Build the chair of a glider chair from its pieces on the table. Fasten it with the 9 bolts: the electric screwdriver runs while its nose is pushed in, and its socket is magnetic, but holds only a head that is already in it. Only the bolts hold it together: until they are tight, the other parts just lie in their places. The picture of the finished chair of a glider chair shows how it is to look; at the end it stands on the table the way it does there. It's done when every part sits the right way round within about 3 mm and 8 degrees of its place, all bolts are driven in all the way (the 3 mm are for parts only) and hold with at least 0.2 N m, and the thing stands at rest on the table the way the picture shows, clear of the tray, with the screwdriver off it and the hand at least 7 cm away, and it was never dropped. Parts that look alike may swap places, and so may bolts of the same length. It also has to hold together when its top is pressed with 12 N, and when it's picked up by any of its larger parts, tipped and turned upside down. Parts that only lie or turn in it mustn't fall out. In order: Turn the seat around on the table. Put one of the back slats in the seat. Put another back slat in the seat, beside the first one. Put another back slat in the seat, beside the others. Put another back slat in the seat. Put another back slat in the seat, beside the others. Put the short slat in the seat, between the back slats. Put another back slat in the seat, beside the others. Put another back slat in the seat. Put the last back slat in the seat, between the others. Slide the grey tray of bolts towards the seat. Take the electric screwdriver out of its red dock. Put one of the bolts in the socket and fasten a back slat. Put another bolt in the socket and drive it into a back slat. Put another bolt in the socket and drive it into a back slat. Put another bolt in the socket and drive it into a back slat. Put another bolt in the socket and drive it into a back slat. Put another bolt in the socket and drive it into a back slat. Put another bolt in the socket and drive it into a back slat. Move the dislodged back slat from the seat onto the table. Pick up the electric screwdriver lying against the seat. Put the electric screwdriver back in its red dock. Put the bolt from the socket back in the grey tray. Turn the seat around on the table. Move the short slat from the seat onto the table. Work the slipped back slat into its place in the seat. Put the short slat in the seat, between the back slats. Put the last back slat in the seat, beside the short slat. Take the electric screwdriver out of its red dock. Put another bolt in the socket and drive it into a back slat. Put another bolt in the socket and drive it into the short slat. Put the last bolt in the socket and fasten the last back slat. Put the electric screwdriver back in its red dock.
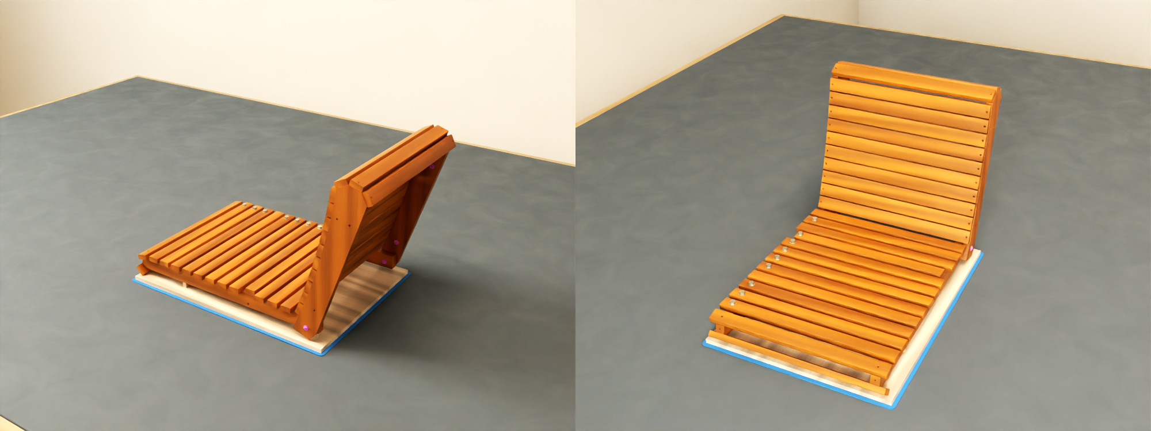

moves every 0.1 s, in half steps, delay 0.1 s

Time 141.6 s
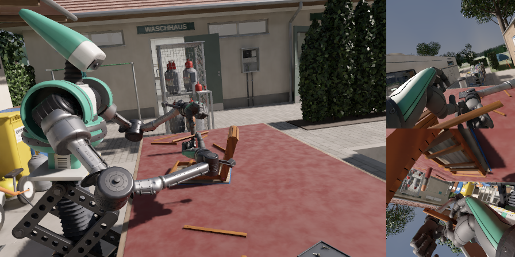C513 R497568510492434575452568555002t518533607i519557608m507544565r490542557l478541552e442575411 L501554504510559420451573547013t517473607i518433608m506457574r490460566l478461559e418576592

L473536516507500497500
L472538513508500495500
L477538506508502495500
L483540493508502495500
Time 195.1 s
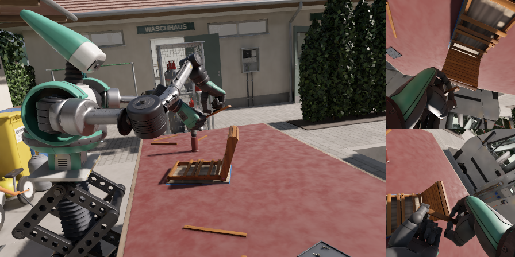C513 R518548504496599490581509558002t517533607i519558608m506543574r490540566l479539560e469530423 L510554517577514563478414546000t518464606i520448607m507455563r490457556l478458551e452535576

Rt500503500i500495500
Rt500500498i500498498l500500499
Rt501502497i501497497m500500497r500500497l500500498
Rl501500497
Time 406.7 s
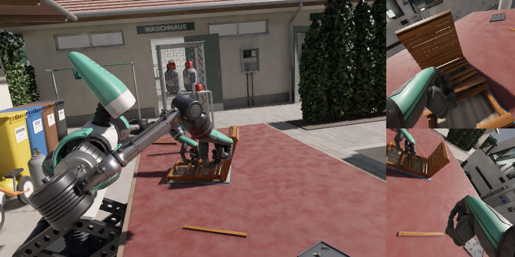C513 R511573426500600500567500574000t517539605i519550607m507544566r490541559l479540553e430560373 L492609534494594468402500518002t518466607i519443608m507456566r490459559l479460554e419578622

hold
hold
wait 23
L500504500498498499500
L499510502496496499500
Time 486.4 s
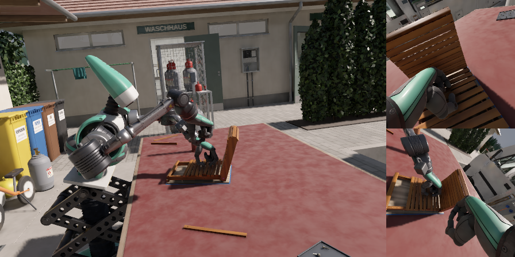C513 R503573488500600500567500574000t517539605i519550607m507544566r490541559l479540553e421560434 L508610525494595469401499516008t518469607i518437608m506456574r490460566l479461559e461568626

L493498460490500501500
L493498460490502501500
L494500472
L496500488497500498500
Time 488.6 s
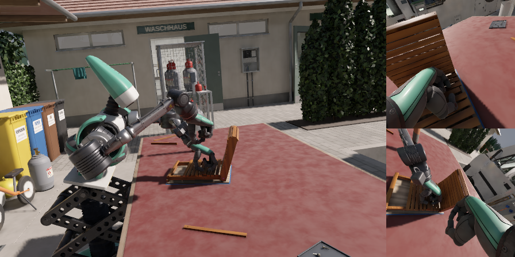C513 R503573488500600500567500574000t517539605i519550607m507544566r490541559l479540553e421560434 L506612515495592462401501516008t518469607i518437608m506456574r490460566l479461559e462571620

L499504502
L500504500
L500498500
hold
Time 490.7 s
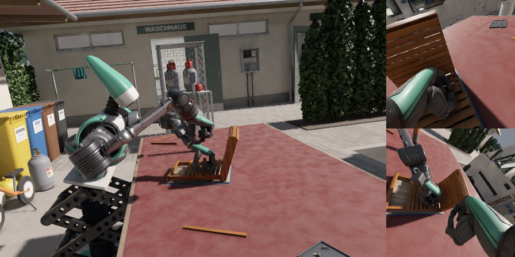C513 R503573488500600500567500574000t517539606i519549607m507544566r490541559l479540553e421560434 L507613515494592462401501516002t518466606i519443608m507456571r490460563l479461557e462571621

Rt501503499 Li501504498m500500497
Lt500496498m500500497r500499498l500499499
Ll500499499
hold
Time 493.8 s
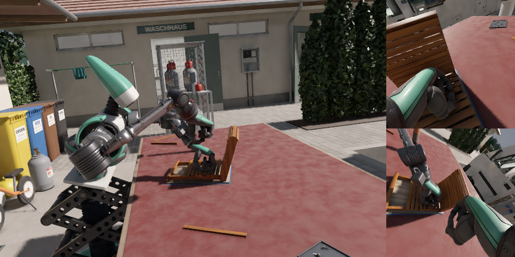C513 R503573488500600500567500574000t517539606i519549607m507544566r490541559l479540553e421560434 L507613515495592462401501516002t518466607i519443609m506456566r490458559l479459553e462571621

Lt500497499
hold
hold
Li500504498
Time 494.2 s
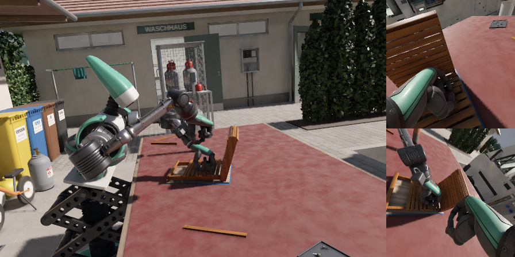C513 R503573488500600500567500574000t517539606i519549607m507544566r490541559l479540553e421560434 L507613515495592462401501516002t517467607i519443608m506456566r490458559l479459553e462571621

L500500500499502502500
L497500501499504502500t501496498
L497500501500506500500
L497500501500508500500
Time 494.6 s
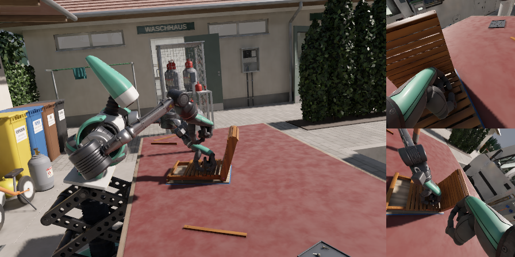C513 R503573488500600500567500574000t517539606i519549607m507544566r490541559l479540553e421560434 L506613515493592462402500518002t517467607i518443609m506456566r490458559l479459553e461571621

L500500500500506500500t500496498
Rt500503498 L500500500500504500500
Lt500497499i501503499
Lt500499500i500501500
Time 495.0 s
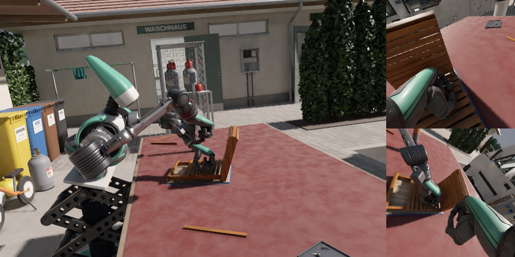C513 R503573488500600500567500574000t517540606i519549607m507544566r490541559l479540553e421560434 L506613515492592462402500522002t518467607i518444608m506456566r490458559l479459553e461572621

Lt500501500i500499500
Lt500502500i499498500
Lt500503500i499497500
Li500498500
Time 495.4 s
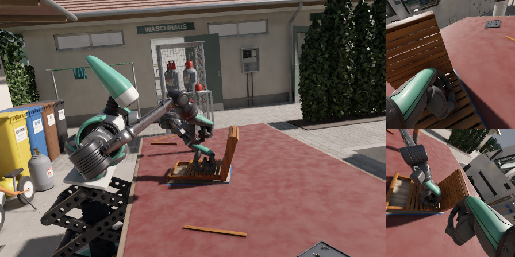C513 R503573488500600500567500574000t517540606i519549607m507544566r490541559l479540553e421560434 L506613515492592462402500522003t518467607i518443608m506456566r490458559l479459553e461572621

Li500498500
L503500499
hold
L503500499
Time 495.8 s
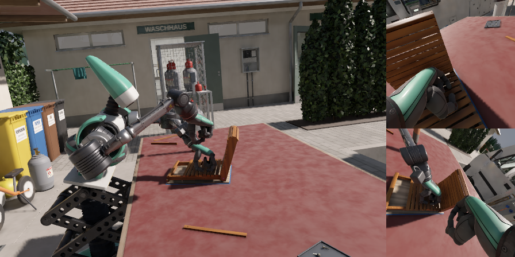C513 R503573488500600500567500574000t517540606i519549607m507544566r490541559l479540553e421560434 L506613515492592462402500522006t518470607i518441608m506456566r490458559l479459553e461572621

L500500500
L497500501
L494500501
L493500500
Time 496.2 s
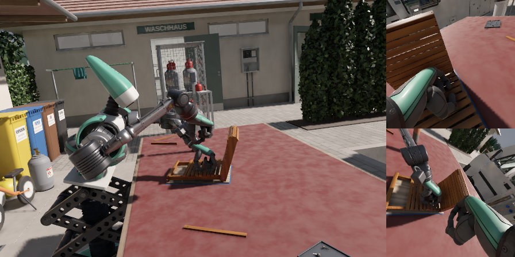C513 R503573488500600500567500574000t517540606i519549607m507544566r490541559l479540553e421560434 L506613515492592462402500522006t518469607i518441608m506456566r490458559l479459553e461572621

L494500501
hold
hold
L503500499
Lt499495500i500505500m500500508r500502507l500502506
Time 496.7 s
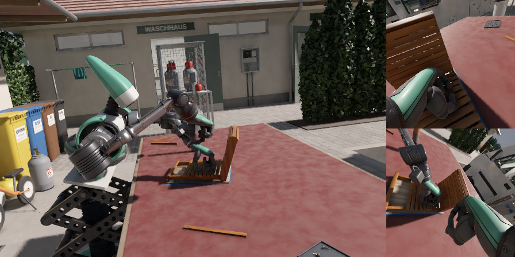C513 R503573488500600500567500574000t517540606i519549607m507544566r490541559l479540553e421560434 L505613515492592462402500522006t518469607i518441608m506456566r490458559l479459553e461572622

hold
Li501505500l500501505
Lt500497499i501505499
Lt500498500
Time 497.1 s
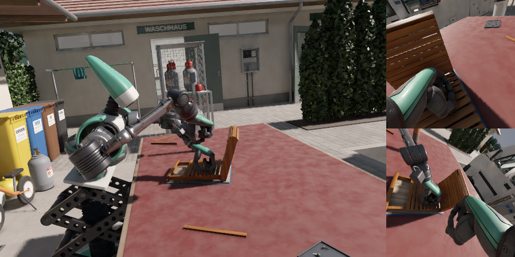C513 R503573488500600500567500574000t517540606i519549607m507544566r490541559l479540553e421560434 L506613515492592462402500522000t517465607i519445608m506457574r490460565l479461559e461572621

Lt500498500
Lt500497500
Lt500496500
Lt500496500
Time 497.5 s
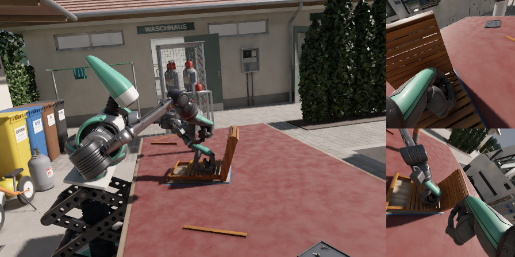C513 R503573488500600500567500574000t517540606i519549607m507544566r490541559l479540553e421560434 L506613515492592462402500522000t518462606i519448608m506456574r490460566l479461559e461572621

Lt500496500
Lt500499499i500502499
Lt500498498i500504498m500500497r500500498l500500498
Lr500500497l500500497
Lm500500497
Lm500500497r500500497l500500497
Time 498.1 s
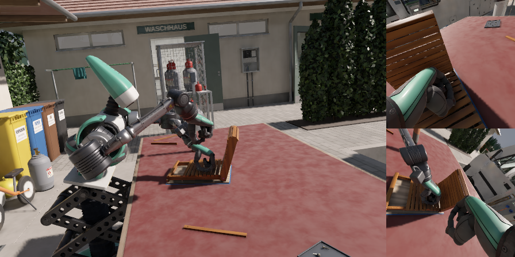C513 R503573488500600500567500574000t517540606i519549607m507544566r490541559l479540553e421560434 L506613515492592462402500522000t517460606i519449607m507456572r490460564l479461557e461572622

Lm500500497r500500497
Lm500500497l500499498
L500498500m500500497r500499498
L500494500l500499499
L500488500i500502499
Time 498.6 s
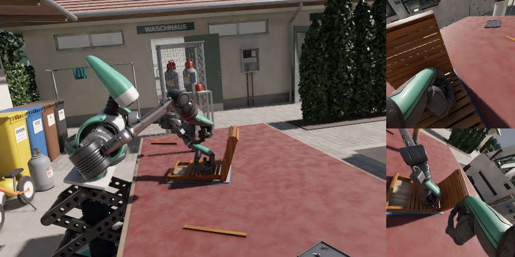C513 R503573488500600500567500574000t517540606i519549607m507544566r490541559l479540553e421560434 L506613515492592462402500522000t517460606i519449607m507456568r490460560l479460554e461572622

L498480499t501501500i500497500m500500502r500500502l500500501
L498480499t500507502i499491500m500500505r499500504l500501504
Lt500509501i498489500
L500496500m500500506r500500502l500500503
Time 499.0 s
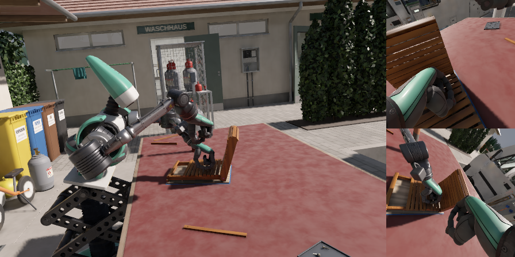C513 R503573488500600500567500574000t517540606i519549607m507544566r490541559l479540553e421560434 L506609515492592462402500522000t518464607i519444607m507456570r490460562l479461556e462570621

Lt500504499m500500502r500500502l500500502
Li500498500m500500502r500500502
Lr500500502
Ll500500501
hold
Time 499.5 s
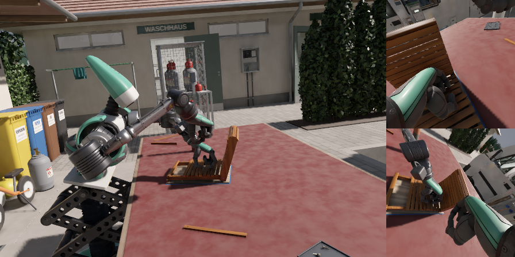C513 R503573488500600500567500574000t517540606i519549607m507544566r490541559l479540553e421560434 L506609515492592462402500522008t517469606i518437608m507456574r490459566l479461560e462570621

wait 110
L493492503
L486480507
L471468519503498502500
L456462534509498504500e499470528
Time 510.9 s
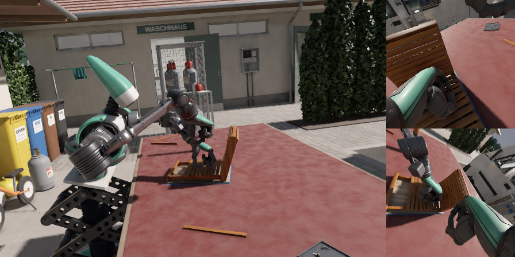C513 R503573488500600500567500574000t517540606i519549607m507544566r490541559l479540553e421560434 L504607516492592462402500522008t517469606i518437608m507456574r490459566l479461560e461570622

L444458549513498506500
L436458561513498509500
L432456568514500512500
L430456571516500513500e486464551
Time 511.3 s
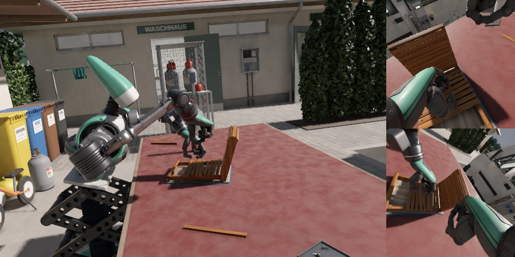C513 R503573488500600500567500574000t517540606i519549607m507544566r490541559l479540553e421560434 L493599526489594469402495520008t517469606i518437608m507456574r490459566l479461560e461564629

L430458574516502513500
L431460577515502514500
L434462579513504516500
L436460580512506518500
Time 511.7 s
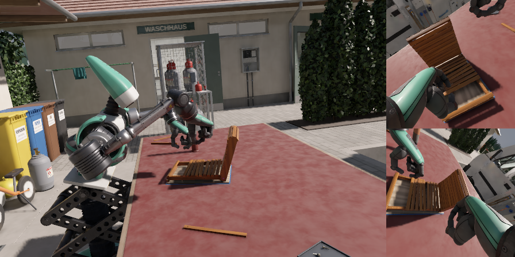C513 R503573488500600500567500574000t517540606i519549607m507544566r490541559l479540553e421560434 L479591541481596478403485519008t517469606i518437608m507456574r490459566l479461560e457559640

L438464584512506518500e470480557
L439468586512508518500t500501500i500499500
L439472589510508518500t500503500i499497500
L440474592508510520500
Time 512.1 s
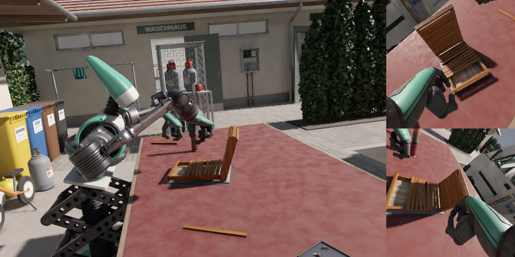C513 R503573488500600500567500574000t517540606i519549607m507544566r490541559l479540553e421560434 L466584558470594486406473522009t517470606i518436608m507456574r490459566l479461560e452555652

L443476594506510520500
L446478596504512519500i500499500
L450482599501512520500e428512573
L450486601500514519500
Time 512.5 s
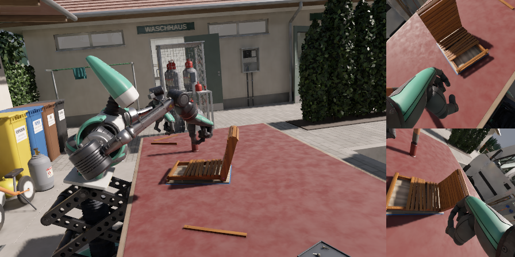C513 R503573488500600500567500574000t517540606i519549607m507544566r490541559l479540553e421560434 L455580577458590491412461527012t518472606i517434608m507456574r490459566l479461560e441557665

L453488601498514518500
L458490601496514517500
L461494604493514514500
L463496605491516513500
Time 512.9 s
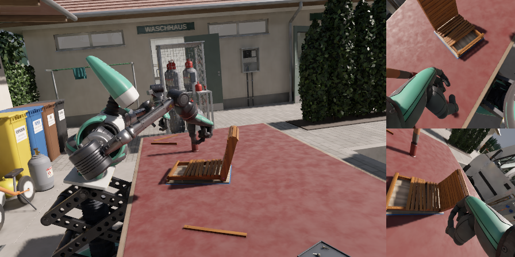C513 R503573488500600500567500574000t517540606i519549607m507544566r490541559l479540553e421560434 L446577597447585493419453535012t518472606i517433608m507456574r490459566l479461560e424561679

L466500607490516512500
L470502607488516511500
L475506611487516508500
L478510610487516506500
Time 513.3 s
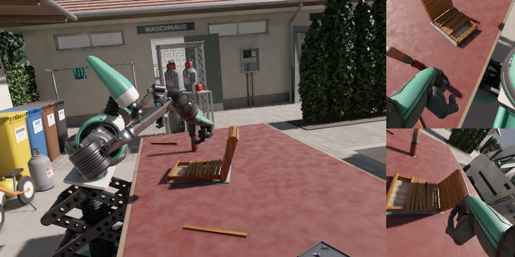C513 R503573488500600500567500574000t517540606i519549607m507544566r490541559l479540553e421560434 L439577619440580492427450547012t518472606i517433608m507456574r490459566l479461560e399563688

L483516611484514502500
L485520610484514499500
L488522609485514497500e434488488
L492526607484516495500
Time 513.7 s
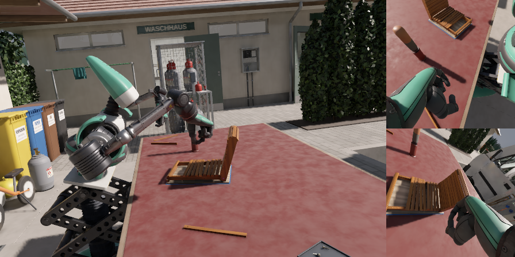C513 R503573488500600500567500574000t517540606i519549607m507544566r490541559l479540553e421560434 L436581641439578489433456559012t518472606i517433608m507456574r490459566l479461560e376559687

L496528608486514493500
L501534608485514490500
L504536608486514488500
L506538604485514486500
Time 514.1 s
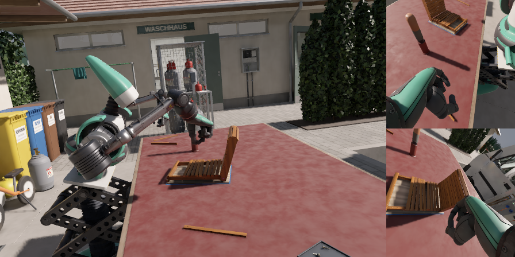C513 R503573488500600500567500574000t517540606i519549607m507544566r490541559l479540553e421560434 L435587662442580485437467570012t518472606i517433608m507456574r490459566l479461560e369558685

L507538603488514485500
L508540601489514483500
L511544600490512482500
L515548598490512479500
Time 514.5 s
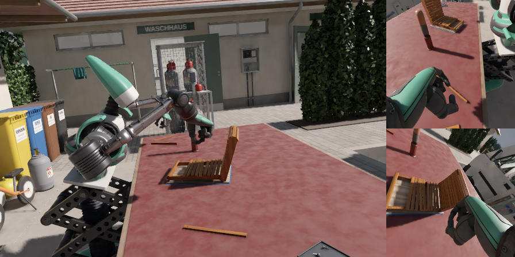C513 R503573488500600500567500574000t517540606i519549607m507544566r490541559l479540553e421560434 L437596685450585482441482578012t518472606i517433608m507456574r490459566l479461560e372559686

L518550593493512478500
L520550587494512480500
L519548577495510482500
L519544565497510483500
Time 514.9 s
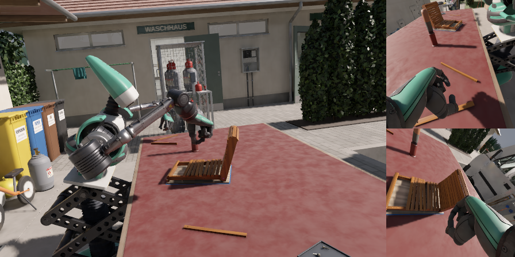C513 R503573488500600500567500574000t517540606i519549607m507544566r490541559l479540553e421560434 L440605701460589480444493583012t518472606i517433608m507456574r490459566l479461560e379561687

L517540551499508487500
L514538538500506488500
L510534521
L506530509
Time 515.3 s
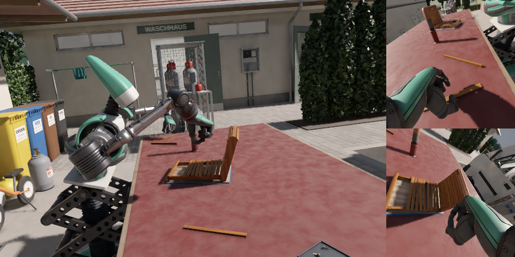C513 R503573488500600500567500574000t517540606i519549607m507544566r490541559l479540553e421560434 L443613711467592480447500585012t518472606i517433608m507456574r490459566l479461560e388565688

L502522501
hold
hold
hold
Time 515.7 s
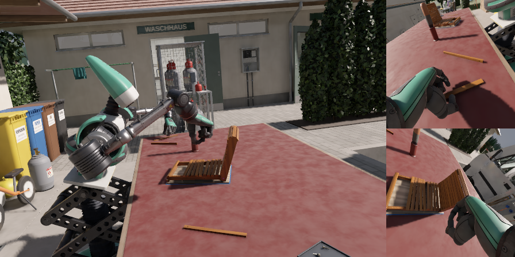C513 R503573488500600500567500574000t517540606i519549607m507544566r490541559l479540553e421560434 L444617711467592480448500585012t518472606i517433608m507456574r490459566l479461560e390567688

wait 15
L500502500
L501506498
L503510499
L503510499
